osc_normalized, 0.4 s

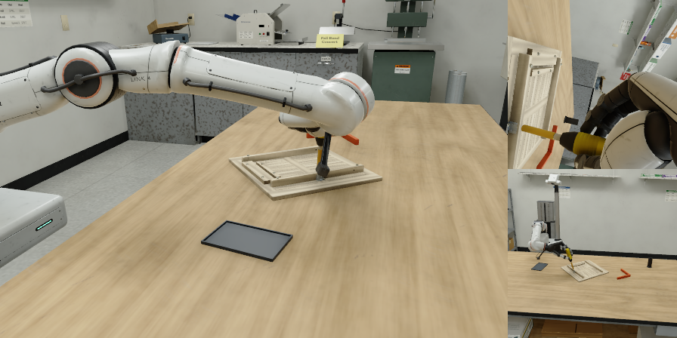R 726 421 918, 25 88 -41, -94 32 13, 26, tips 22 43 177, 34 91 178, 8 88 178, -15 62 79, -32 60 72. Base. Camera 858 -542 1167, -28 90 -34, 96 29 -1

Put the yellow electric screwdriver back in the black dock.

[-0.001, 0.003, 0.132, 0.000, 0.000, 0.000, 0.85, 0.000, 0.000, 0.000, 0.000, 0.000, 0.000, 0.000, 0.000, 0.000, 0.000, 0.000, 0.000, 0.000, 0.000, 0.000, 0.000, 0.000, 0.000]
